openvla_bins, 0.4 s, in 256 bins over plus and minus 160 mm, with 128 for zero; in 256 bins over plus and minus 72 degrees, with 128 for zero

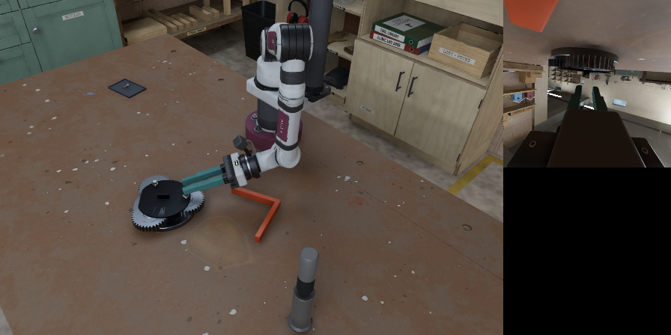R -152 43 1006, -95 30 2, 19 63 -75, 20. Camera 758, 0 -76 -65

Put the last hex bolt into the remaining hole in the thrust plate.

128 124 125 128 128 128 64
